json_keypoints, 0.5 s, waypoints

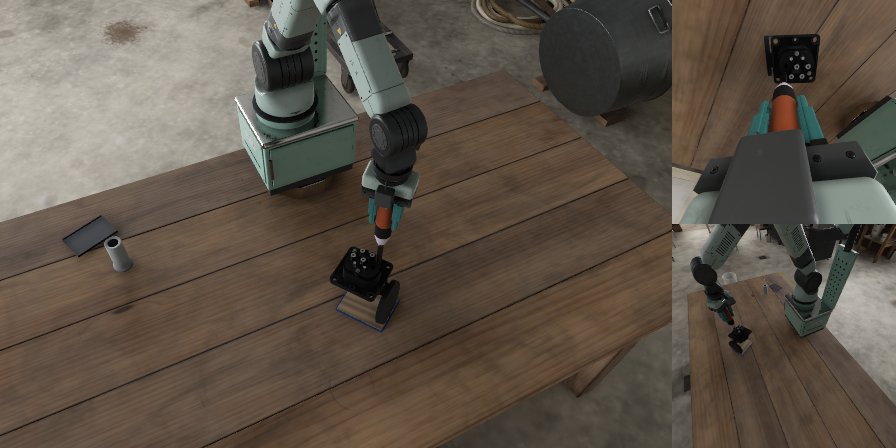R 463 -10 305, 0 -1 -100, -72 -69 1, 34. Camera 1028 -410 1113, -57 29 -77, 44 90 2
{"arm": {"points": [463.3, -9.2, 425.4, 482.5, 8.7, 305.2, 443.2, -28.8, 305.6]}}

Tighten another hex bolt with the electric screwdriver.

{"arm": {"points": [462.1, -9.2, 420.0, 469.2, -2.7, 300.0, 454.7, -16.5, 300.0]}}
